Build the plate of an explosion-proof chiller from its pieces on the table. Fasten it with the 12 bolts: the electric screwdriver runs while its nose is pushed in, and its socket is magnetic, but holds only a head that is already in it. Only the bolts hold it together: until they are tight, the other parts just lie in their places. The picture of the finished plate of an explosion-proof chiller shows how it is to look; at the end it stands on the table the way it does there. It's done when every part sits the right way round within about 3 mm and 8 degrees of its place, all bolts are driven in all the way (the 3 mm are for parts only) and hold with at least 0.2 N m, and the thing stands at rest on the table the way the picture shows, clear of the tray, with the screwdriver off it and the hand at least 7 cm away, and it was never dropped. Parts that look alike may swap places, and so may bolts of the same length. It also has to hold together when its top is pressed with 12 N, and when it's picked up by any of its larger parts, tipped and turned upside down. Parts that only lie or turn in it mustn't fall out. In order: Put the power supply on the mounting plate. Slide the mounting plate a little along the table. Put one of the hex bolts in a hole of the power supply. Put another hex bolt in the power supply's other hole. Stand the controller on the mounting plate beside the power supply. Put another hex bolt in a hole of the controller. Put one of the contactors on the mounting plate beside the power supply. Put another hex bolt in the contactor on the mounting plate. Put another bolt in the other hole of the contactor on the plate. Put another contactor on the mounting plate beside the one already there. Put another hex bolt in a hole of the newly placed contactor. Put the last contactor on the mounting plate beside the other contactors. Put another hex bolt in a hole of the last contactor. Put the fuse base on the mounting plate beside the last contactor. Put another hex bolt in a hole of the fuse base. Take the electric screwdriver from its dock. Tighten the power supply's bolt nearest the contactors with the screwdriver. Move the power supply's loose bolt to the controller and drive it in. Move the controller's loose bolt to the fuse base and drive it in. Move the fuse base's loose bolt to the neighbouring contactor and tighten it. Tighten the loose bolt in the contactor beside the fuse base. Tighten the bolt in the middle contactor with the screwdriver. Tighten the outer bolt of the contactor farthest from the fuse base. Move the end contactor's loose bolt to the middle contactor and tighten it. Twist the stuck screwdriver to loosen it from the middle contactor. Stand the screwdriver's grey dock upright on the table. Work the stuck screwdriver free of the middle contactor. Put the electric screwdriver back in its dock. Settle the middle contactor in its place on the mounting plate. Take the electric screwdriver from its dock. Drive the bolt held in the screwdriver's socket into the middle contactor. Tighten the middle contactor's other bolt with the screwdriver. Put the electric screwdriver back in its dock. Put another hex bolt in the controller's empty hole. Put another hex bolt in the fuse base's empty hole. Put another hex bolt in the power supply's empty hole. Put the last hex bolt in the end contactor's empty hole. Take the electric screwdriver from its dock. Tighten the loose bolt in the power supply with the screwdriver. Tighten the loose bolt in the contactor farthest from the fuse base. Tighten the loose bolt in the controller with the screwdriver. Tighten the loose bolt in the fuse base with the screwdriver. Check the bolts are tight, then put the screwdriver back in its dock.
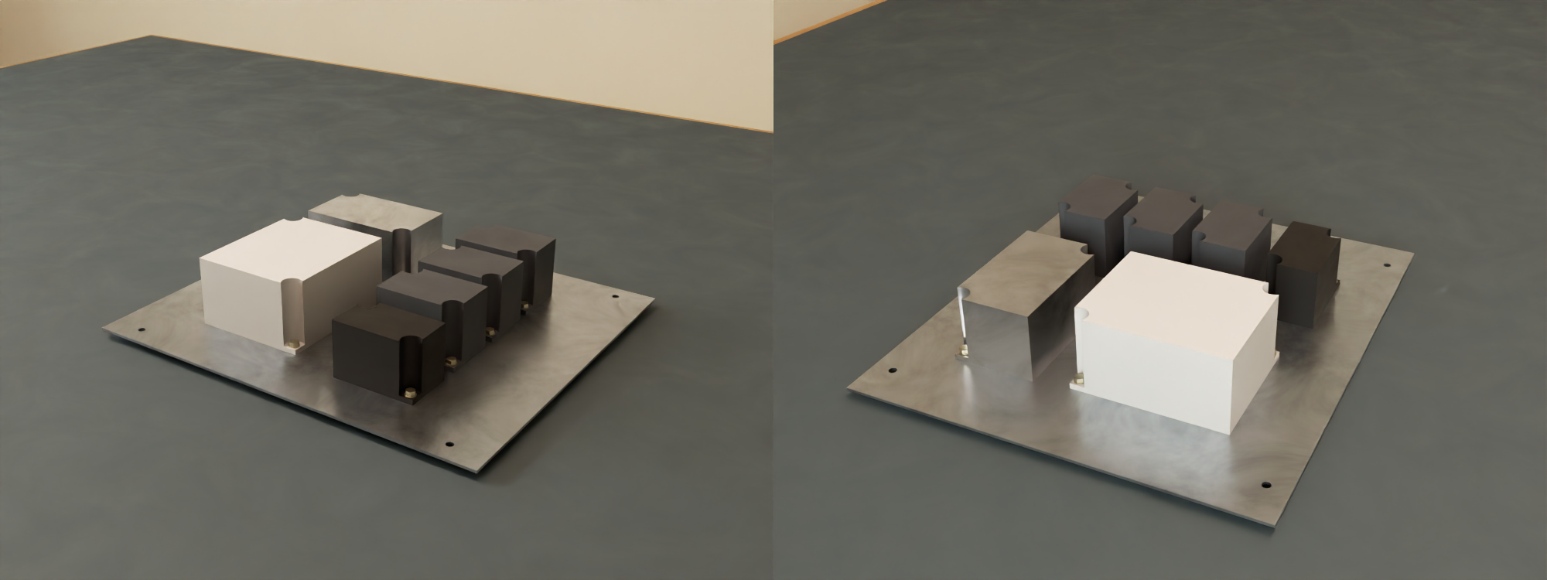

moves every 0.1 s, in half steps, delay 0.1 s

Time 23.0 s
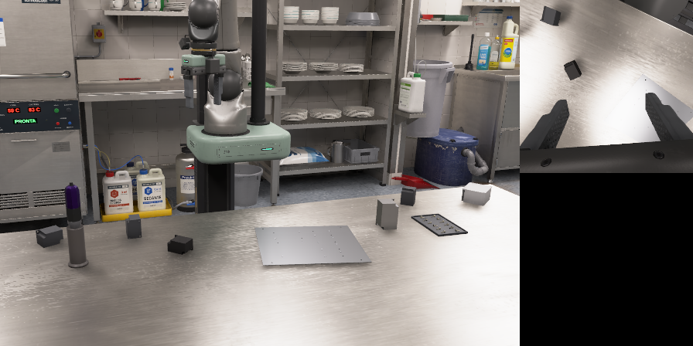C517 R469563596501600499565500576083e471466677

R591534512500450497500
R590536513499450498500
R590536513500450500500
R590538510500450500500
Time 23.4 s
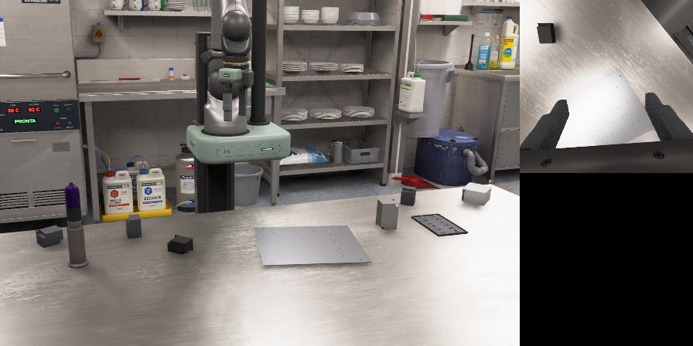C517 R489571600501600500530500595083e474466676

R591538509499450498500
R593538513500450500500
R593538513500450500500
R593536511500452497500
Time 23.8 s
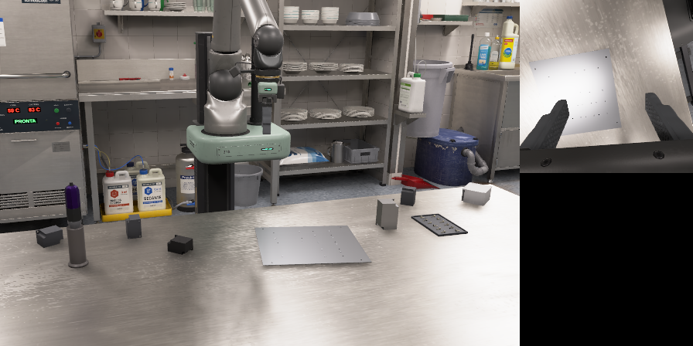C517 R509579603501600500491500600083e477468669

R590536510500450497500
R591538512500450500500
R593540513500450500500
R594538512499450498500
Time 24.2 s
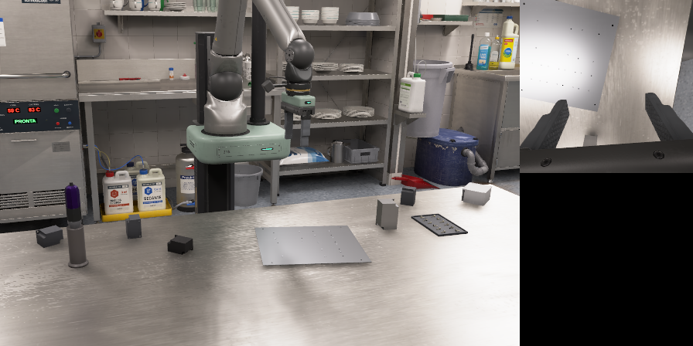C517 R529588606501600501454499589083e483471659

R593538511499450498500
R593538511500450500500
R594538509500452500500
R594538512499452498500
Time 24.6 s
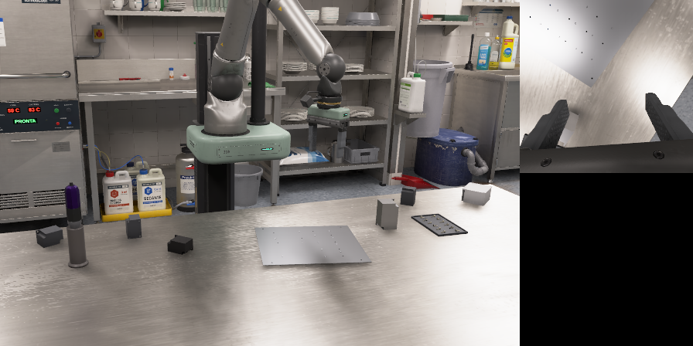C517 R549597608500600502424499565083e493478647

R593538513499450498500
R591538512499450498500
R591538512502450499500
R593538513502450499500
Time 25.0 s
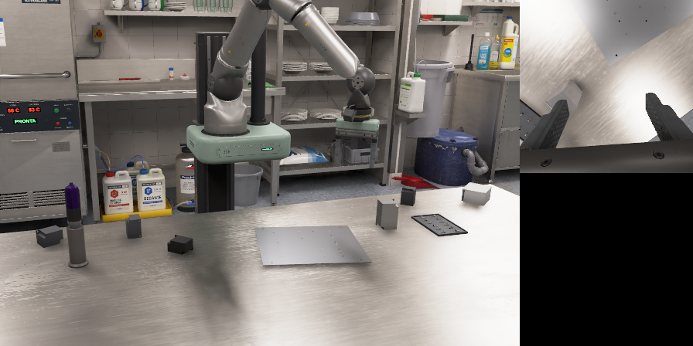C517 R569605610500600502405499531083e505488638

R590540513499450498500
R581536513499456498500
R570530512499462498500
R552522506499472498500
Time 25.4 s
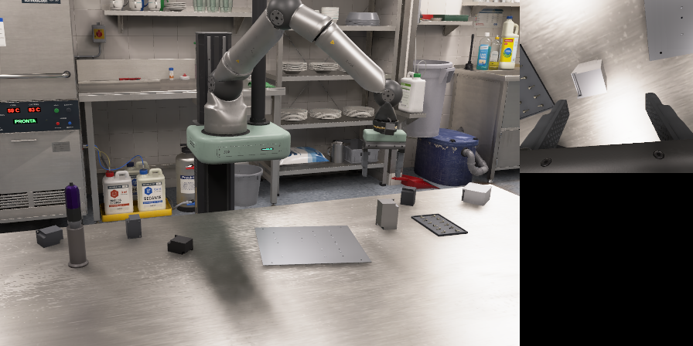C517 R588613612499600502400499495083e517502632

R533514501500482500500
R514506501
hold
R500498500499500498500
